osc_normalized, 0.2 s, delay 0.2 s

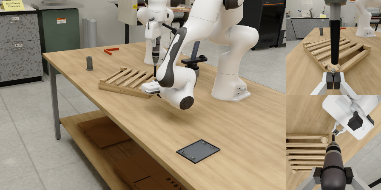R 459 258 313, -1 0 -100, 82 57 -1, 35. L 461 273 120, -9 -100 0, -100 9 0, 2. Camera 1286 1488 658, -49 -79 -38, -86 52 3

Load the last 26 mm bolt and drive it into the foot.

[-0.003, 0.006, -0.011, 0.000, 0.000, 0.000, 1.00, 0.000, 0.001, 0.000, 0.000, 0.000, 0.000, 1.00]
